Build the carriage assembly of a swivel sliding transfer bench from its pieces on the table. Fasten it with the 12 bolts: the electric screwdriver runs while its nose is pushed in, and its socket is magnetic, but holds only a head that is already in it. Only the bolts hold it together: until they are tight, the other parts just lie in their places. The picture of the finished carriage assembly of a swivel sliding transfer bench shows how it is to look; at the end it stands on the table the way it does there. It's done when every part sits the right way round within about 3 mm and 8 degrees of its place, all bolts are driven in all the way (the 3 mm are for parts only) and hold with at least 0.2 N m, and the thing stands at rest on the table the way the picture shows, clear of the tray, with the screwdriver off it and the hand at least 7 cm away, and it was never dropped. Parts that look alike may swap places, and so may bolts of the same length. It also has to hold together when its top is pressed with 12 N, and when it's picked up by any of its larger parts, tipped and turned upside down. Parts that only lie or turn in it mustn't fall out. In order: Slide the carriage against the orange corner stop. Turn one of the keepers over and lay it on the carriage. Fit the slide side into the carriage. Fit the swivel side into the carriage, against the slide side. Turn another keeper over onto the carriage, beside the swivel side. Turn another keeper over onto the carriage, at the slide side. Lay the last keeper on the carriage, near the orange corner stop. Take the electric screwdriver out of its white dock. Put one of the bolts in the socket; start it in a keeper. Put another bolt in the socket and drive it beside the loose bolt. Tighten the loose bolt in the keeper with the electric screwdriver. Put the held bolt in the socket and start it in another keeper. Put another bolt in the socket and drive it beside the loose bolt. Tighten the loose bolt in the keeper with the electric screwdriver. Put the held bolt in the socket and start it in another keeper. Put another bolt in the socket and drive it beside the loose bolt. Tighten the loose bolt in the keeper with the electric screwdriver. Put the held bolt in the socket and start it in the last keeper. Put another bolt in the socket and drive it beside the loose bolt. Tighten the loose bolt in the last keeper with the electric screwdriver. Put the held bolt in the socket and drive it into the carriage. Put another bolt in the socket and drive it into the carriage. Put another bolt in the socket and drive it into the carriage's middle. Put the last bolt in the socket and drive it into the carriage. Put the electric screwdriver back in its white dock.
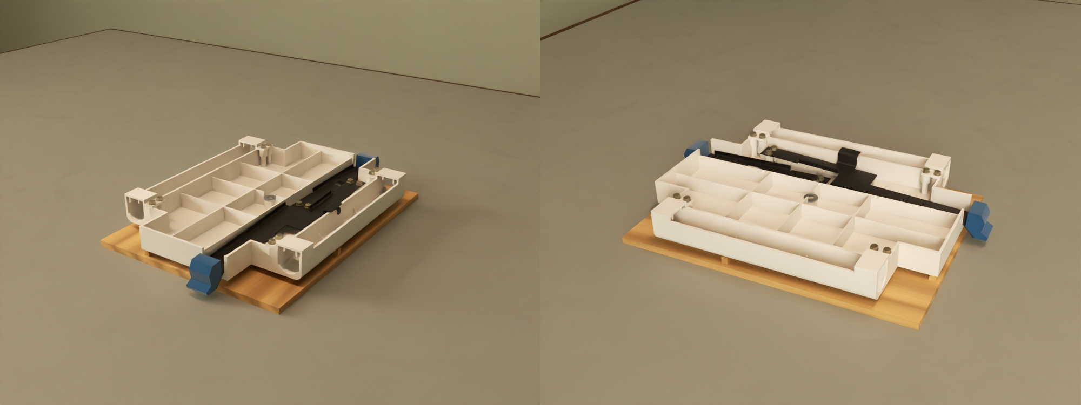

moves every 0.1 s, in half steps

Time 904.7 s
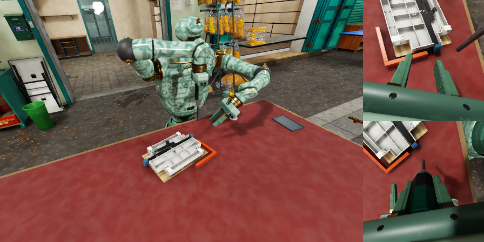C534 R519591432499600501473498596033e447530419 L534618414428568486480499598039e614582482

R576478560 L592472544
R577478557 L595474540
R575480558 L594474538
R574482561 L591472538
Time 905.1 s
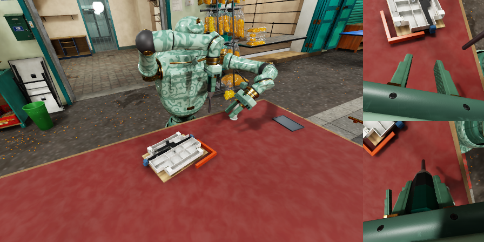C534 R536587445498600501473498596033e466525425 L555612423428568486480498598039e625580495

R577482562 L593470541
R577484562 L597470544
R572486560e576508539 L590472540
R560488553e565518529 L573478534
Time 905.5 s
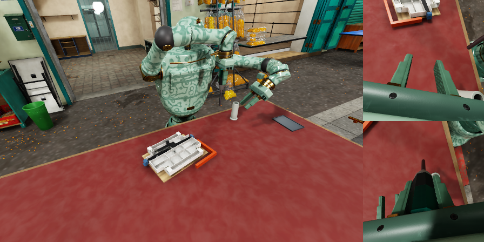C534 R553584459498600501473498596033e483524434 L575605432428568486480499598039e632577509

R544490540e550518519 L553484525
R528492525 L532488519
R514496513 L514494513
L505498504
